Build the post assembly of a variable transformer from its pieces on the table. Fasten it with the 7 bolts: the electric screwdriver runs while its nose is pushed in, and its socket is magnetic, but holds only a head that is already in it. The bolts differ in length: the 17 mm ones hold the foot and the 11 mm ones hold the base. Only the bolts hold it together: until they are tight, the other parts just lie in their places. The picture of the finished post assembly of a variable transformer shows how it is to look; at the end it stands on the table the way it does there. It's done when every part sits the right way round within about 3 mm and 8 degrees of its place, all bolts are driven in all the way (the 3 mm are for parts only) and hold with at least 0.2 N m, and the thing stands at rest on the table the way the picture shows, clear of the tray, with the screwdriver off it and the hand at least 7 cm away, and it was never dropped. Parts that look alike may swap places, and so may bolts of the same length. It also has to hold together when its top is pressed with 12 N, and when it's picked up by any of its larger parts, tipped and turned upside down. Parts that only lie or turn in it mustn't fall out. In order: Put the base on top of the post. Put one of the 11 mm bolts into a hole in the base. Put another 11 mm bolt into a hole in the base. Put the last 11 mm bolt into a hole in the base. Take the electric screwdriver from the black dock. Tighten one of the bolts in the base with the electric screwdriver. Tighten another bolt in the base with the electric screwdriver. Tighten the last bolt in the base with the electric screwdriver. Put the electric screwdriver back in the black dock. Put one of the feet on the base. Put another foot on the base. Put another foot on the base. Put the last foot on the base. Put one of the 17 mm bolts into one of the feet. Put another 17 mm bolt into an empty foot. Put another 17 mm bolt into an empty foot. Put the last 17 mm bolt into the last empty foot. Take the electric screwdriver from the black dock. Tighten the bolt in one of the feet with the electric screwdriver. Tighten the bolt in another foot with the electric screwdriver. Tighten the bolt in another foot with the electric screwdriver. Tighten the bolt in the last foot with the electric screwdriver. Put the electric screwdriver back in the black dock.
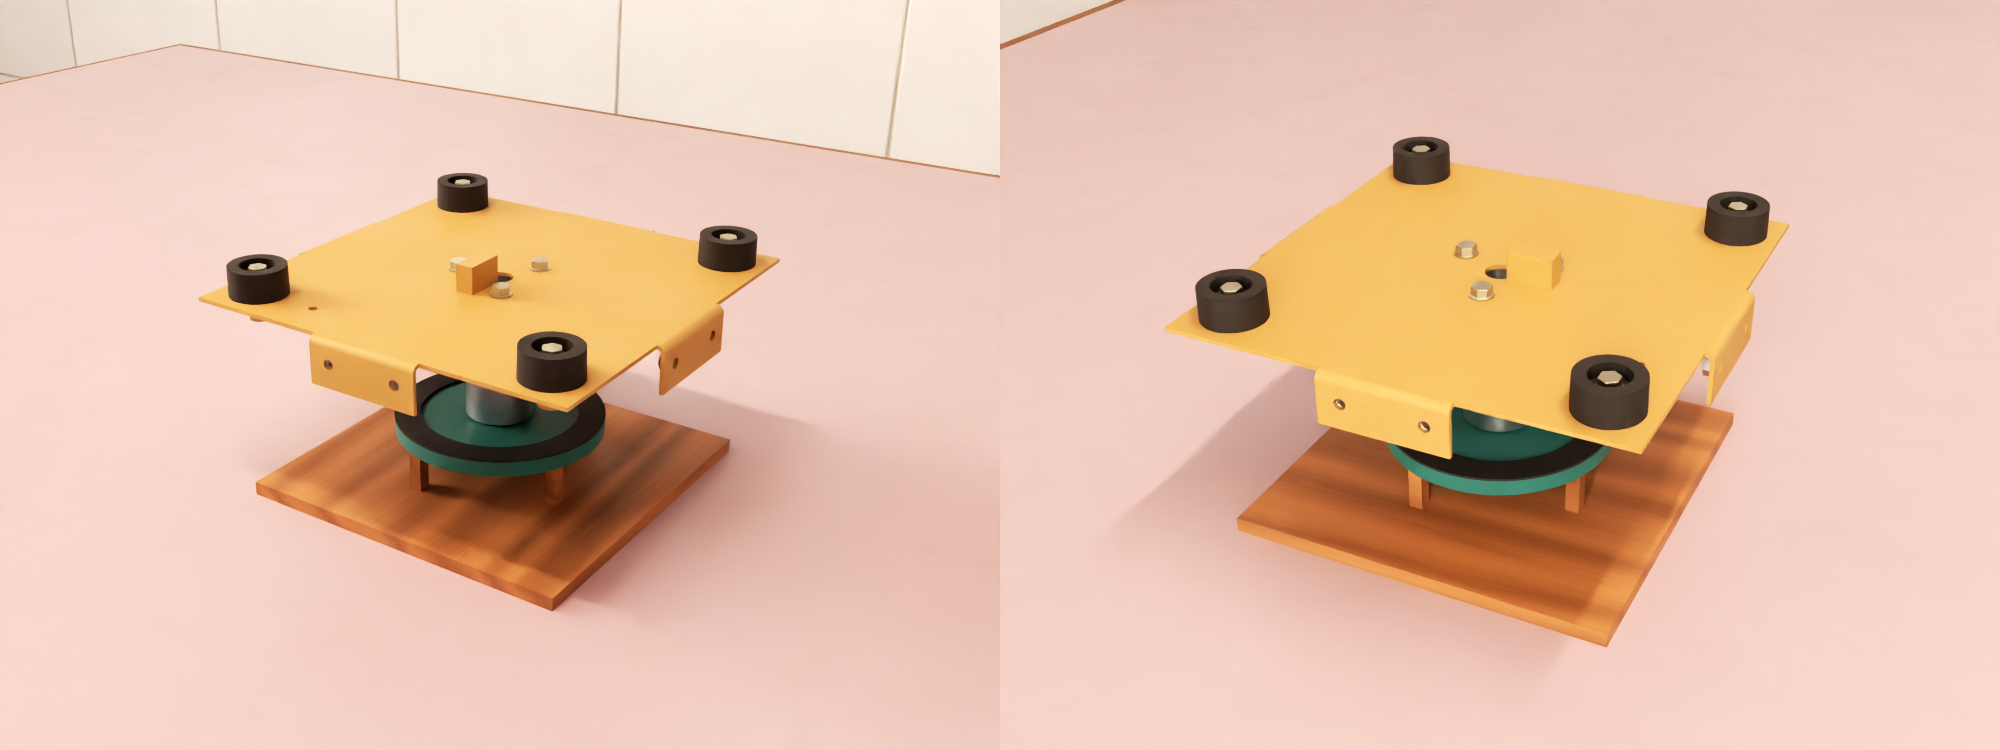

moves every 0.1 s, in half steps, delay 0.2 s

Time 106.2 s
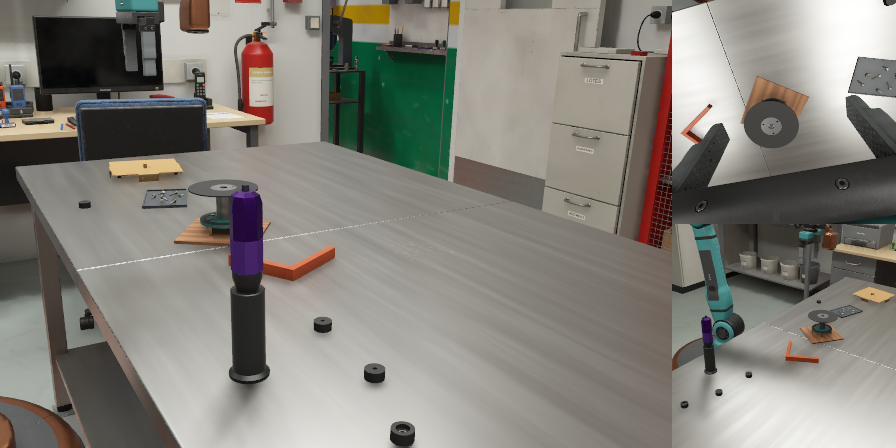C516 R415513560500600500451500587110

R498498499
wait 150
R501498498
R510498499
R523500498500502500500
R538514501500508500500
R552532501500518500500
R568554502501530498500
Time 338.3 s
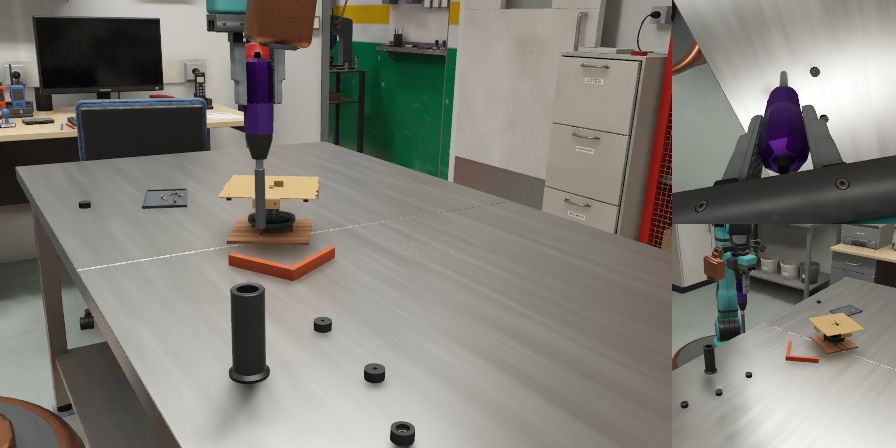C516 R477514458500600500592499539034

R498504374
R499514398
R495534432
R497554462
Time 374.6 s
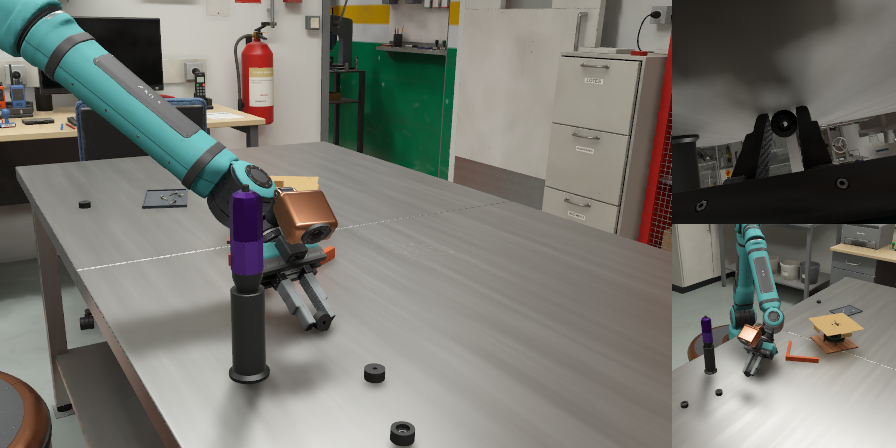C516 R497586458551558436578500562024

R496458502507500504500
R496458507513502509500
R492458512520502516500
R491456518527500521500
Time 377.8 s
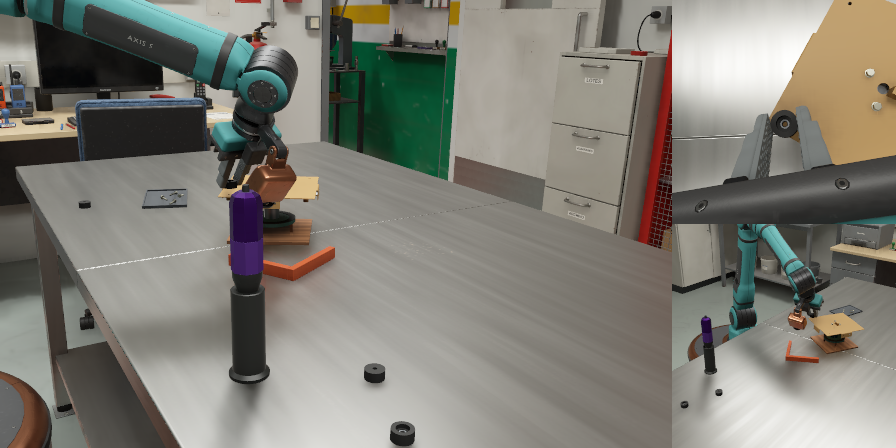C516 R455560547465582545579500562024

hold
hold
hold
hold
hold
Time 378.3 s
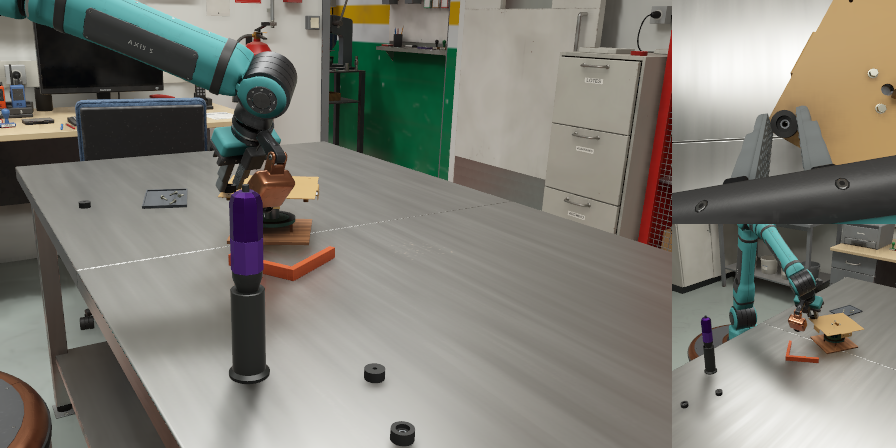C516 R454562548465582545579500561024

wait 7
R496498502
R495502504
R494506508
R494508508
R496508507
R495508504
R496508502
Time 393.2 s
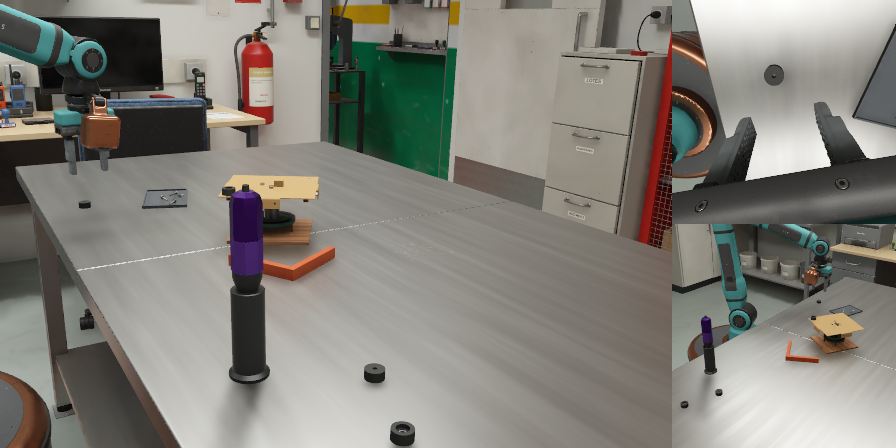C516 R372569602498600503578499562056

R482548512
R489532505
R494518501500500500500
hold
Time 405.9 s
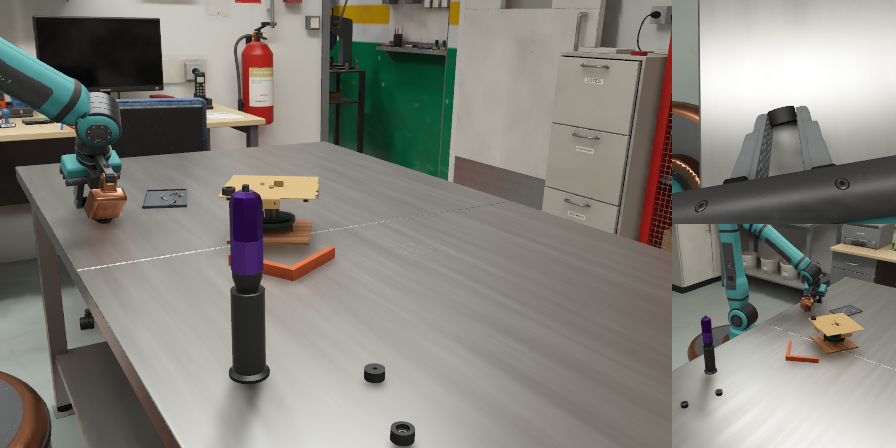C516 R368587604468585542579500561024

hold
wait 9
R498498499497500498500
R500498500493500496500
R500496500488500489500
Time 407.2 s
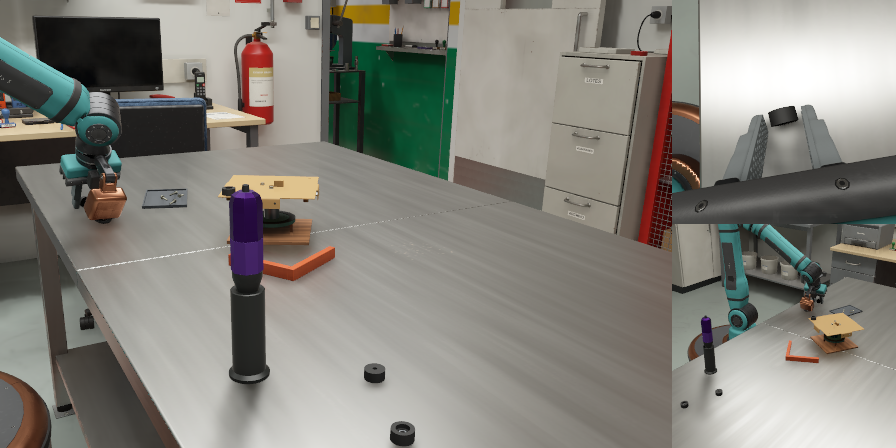C516 R368587604468585542579500561033

R500496500481500485500
R498496499473500479500
R498496499466500475500
R498496499462500470500
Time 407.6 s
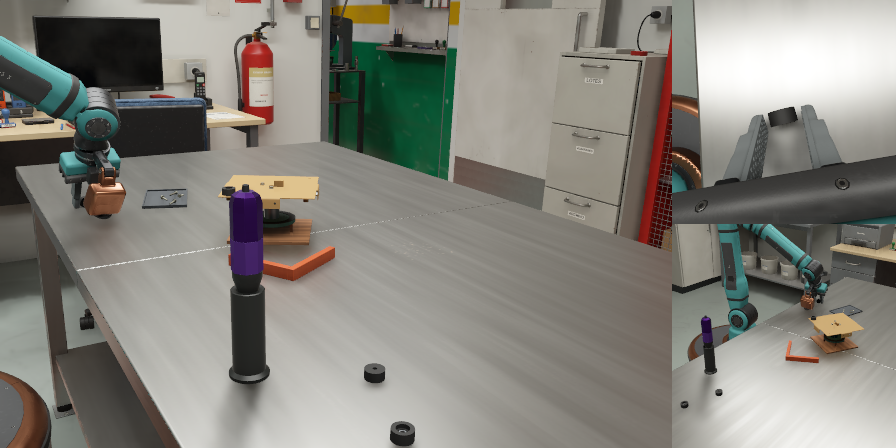C516 R368587605472589536579500561033

R498496499459500468500
R497496501459500465500
R499496502459500465500
R499496502459500465500
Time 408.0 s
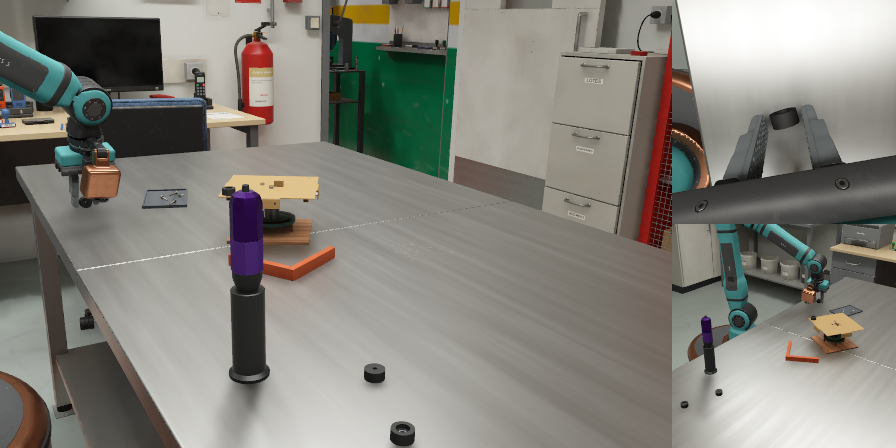C516 R368587604486597517579500561033

R500496500457500467500
R499496502457500467500
R499496502457500467500
R499498502457500467500
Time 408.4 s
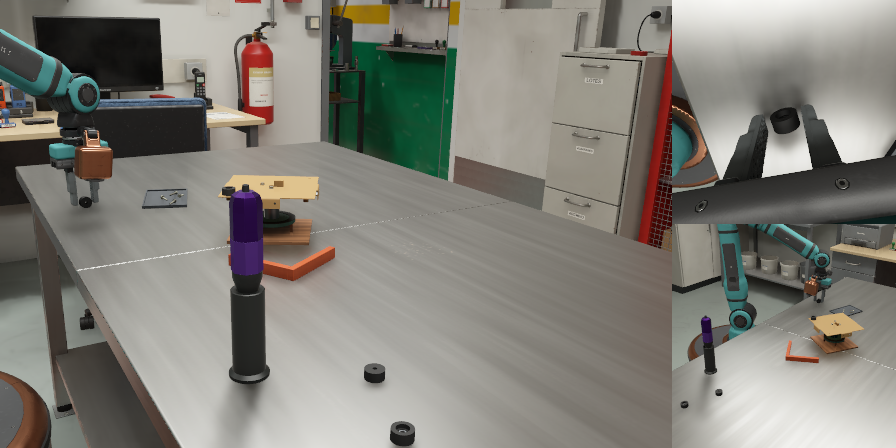C516 R368586605504600495579500561033

R500498500457500467500
R500498500456500465500
R498498499456500465500
R497498501456500465500
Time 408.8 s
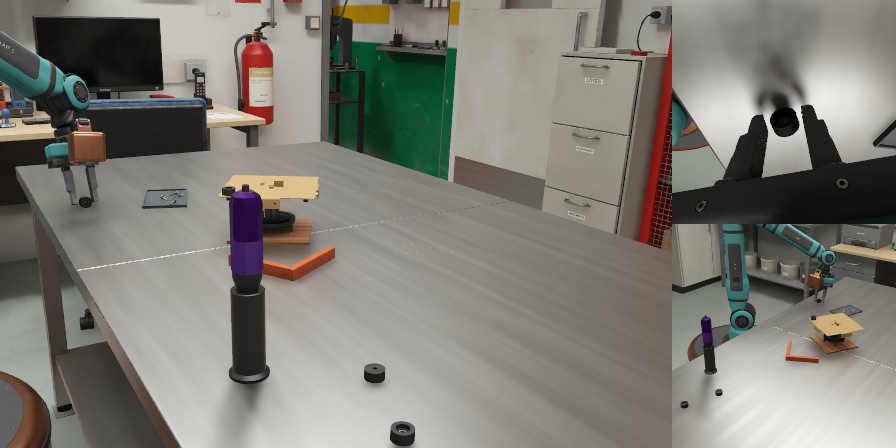C516 R368586605521594473579500561033

R497498501457500467500
R497498501459500468500
R498498499461500469500
R498498499464500471500
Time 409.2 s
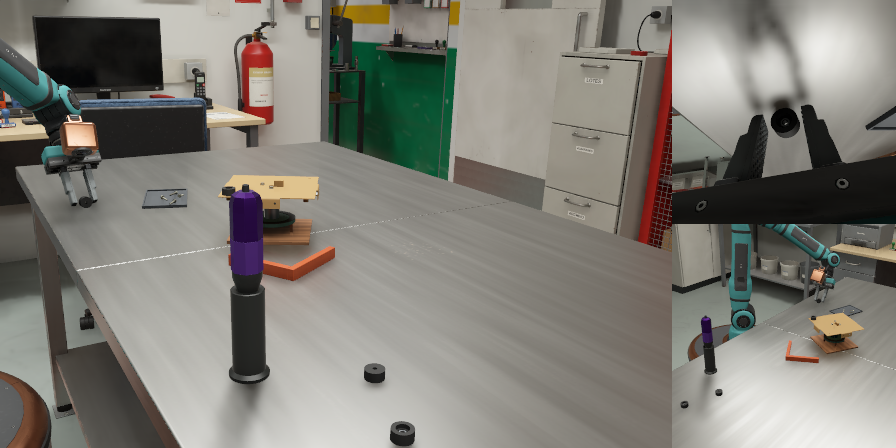C516 R368586605537580453579500561033

R498498499468500476500
R498498499475500480500
R498498499481500485500
hold
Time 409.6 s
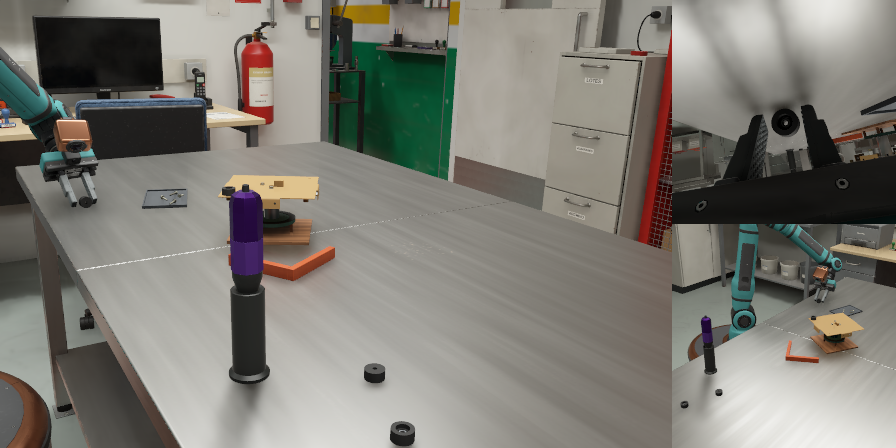C516 R368586605547564440579500562033

hold
hold
hold
hold
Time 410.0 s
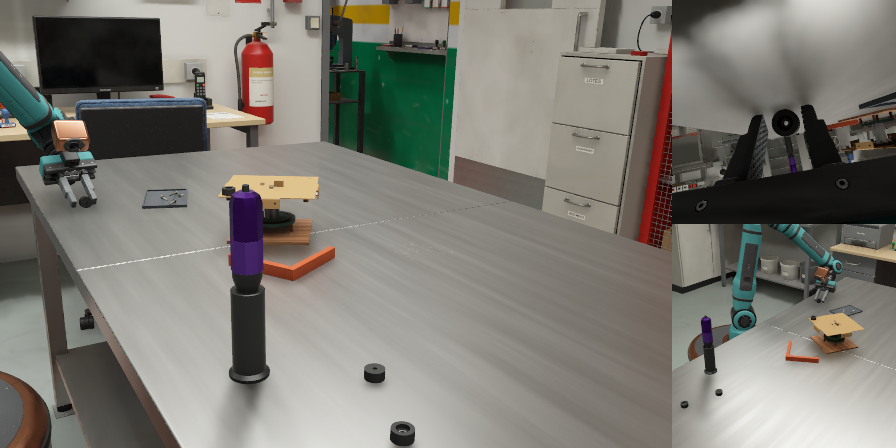C516 R367586605551558436579499562033

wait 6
R501498498
hold
R502496497
R502496497
hold
hold
hold
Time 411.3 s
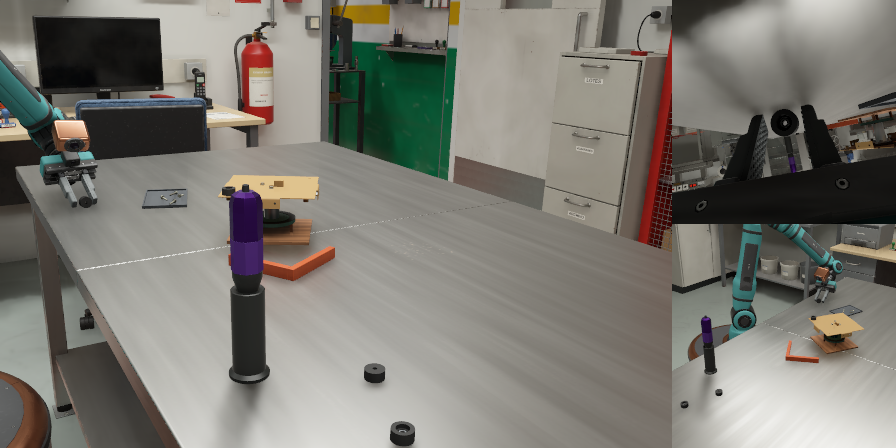C516 R368586605551558436579499562033

hold
hold
hold
R499498497500500500467
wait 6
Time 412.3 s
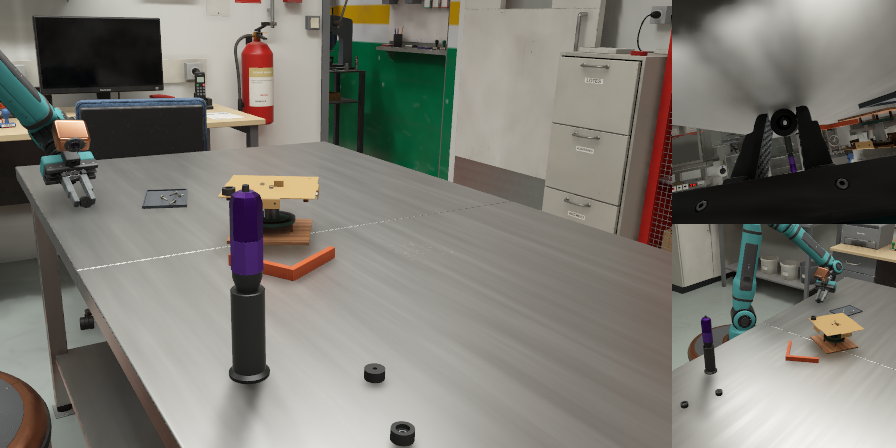C516 R368586605550557436579500561024

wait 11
R498488499
R499478497
R501464498502500501500
R502458497505502503500
R507456497511504509500
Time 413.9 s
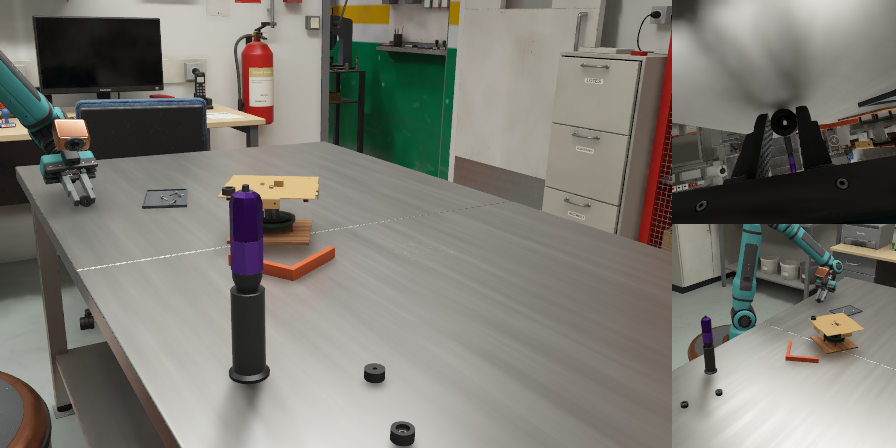C516 R368585605551558436579500562024

R511458495517508514500
R516456494527510518500
R522454493533514522500
R531452490539518524500
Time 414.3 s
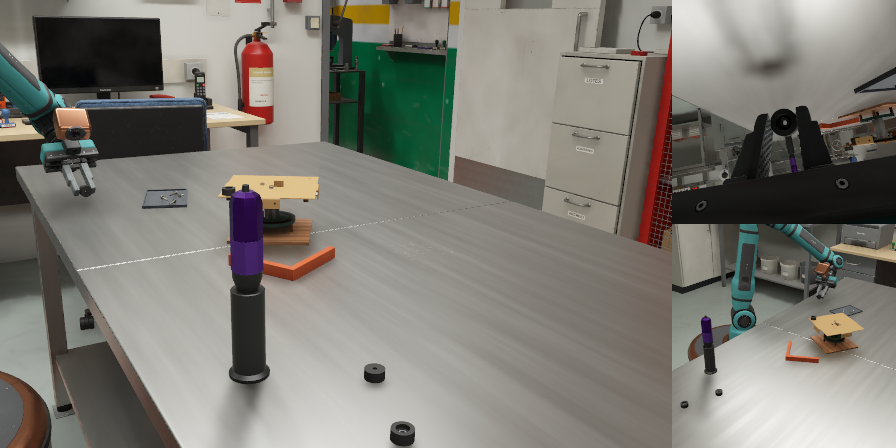C516 R369579605547562437580500560024

R542454487541520525500
R554460484542524523500
R563466482540528522500
R574470480540530520500
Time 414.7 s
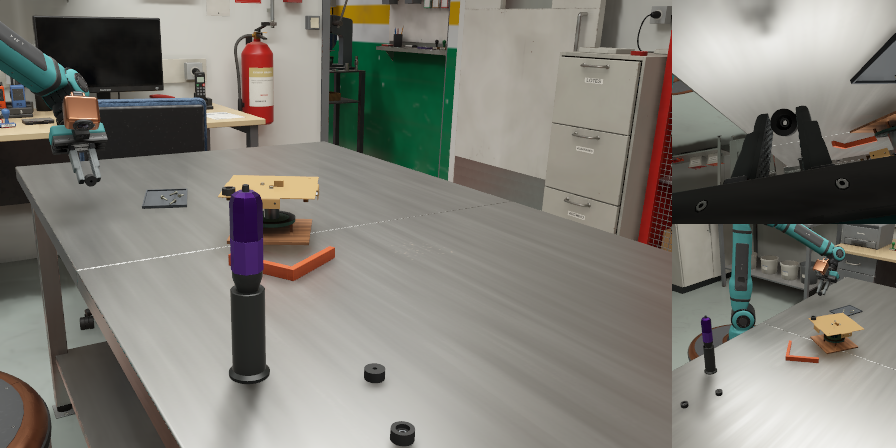C516 R373573604534578447585500553024

R581474477539532517500
R587474474539534514500
R592474475538536511500
R593476476539536510500
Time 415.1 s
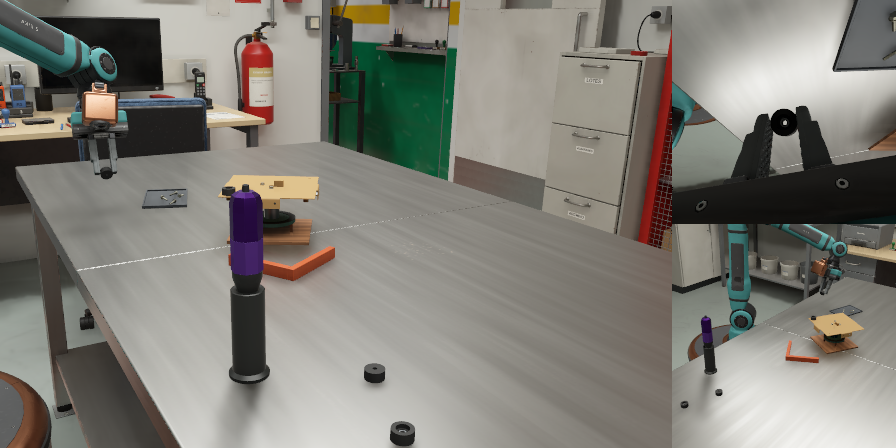C516 R383569602517590461592500540024

R593478476539536507500
R592478475539534507500
R592478475540534505500
R593478476539534502500
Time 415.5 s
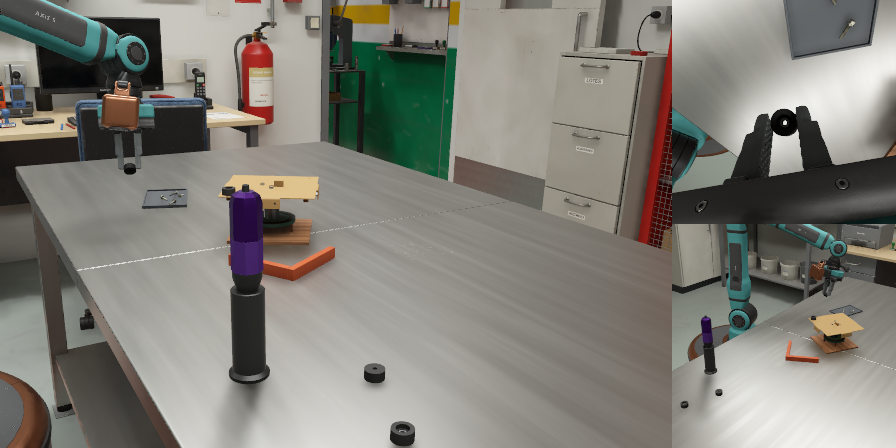C516 R397565598505597478598500522024

R596480475540536501500
R594480474540536498500
R594478474541536496500
R592478475539536495500
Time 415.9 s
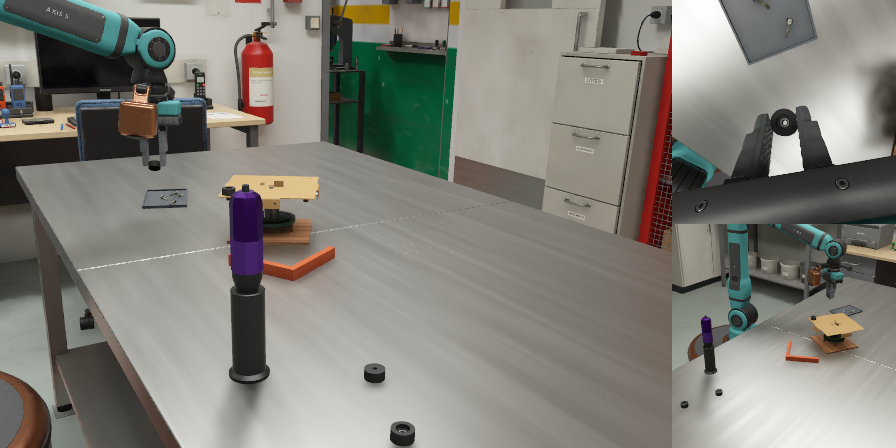C516 R411562595500600498600500504024

R591478477541536494500
R592480475540536491500
R592480475538536490500
R593480473538536487500
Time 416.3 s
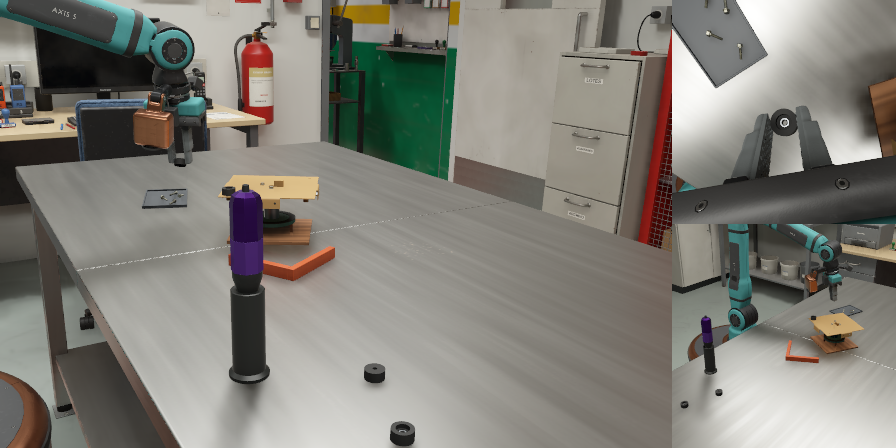C516 R426560591503598519599500485024

R592480475538536487500
R587482474536534486500
R581486477532530485500
R572502479526526486500
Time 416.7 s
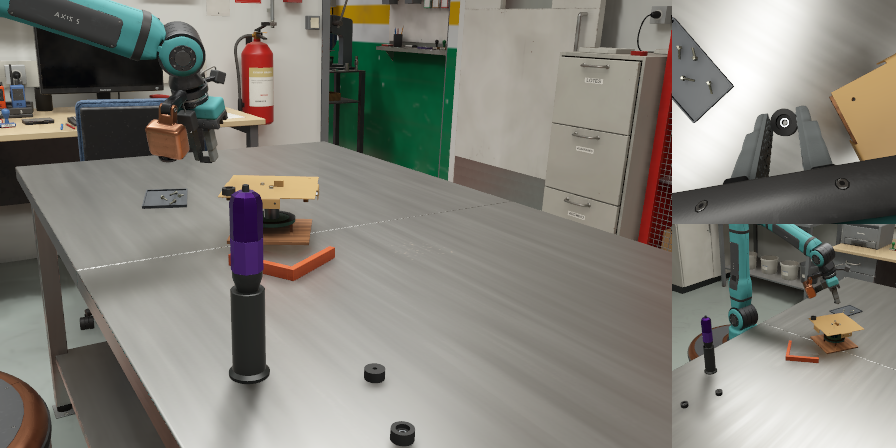C516 R440557587513592537594500467024

R564518483519520489500
R551530486513514492500
R533534491508508496500
R516526494
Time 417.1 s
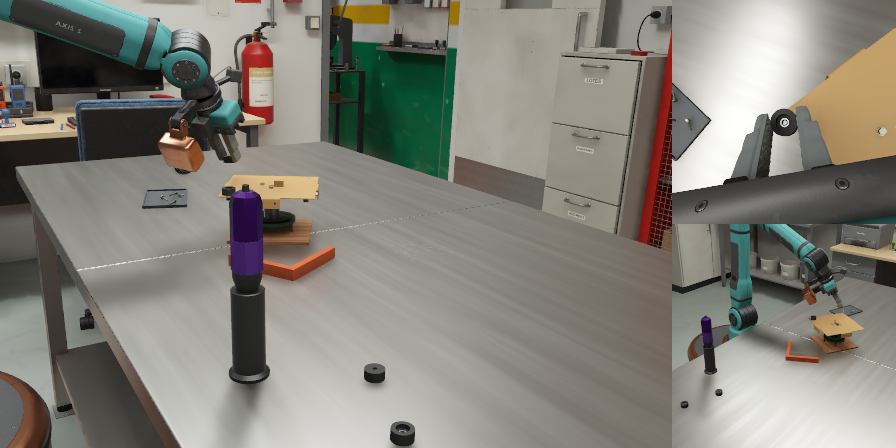C516 R452557584525584548589500453024

hold
hold
hold
hold
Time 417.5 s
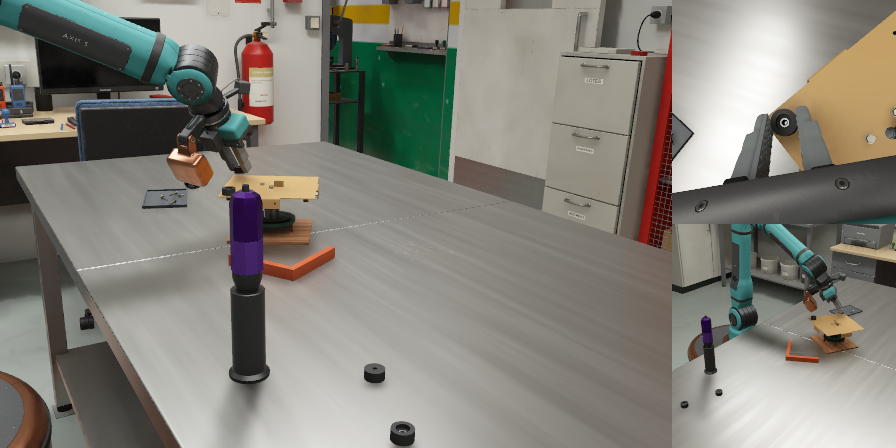C516 R456561583528582550587500450024

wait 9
R499504502
R499508502
R499510502
R497510501
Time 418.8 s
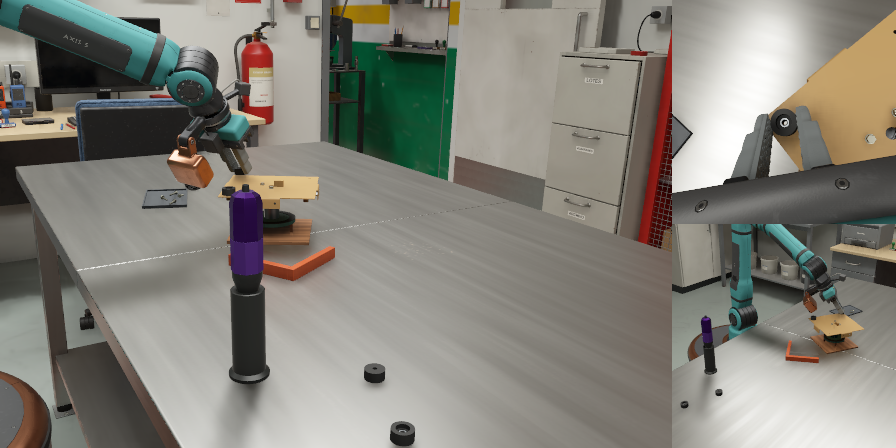C516 R456562583528582550587500450024

R497508501
R497508501
R498498499
hold
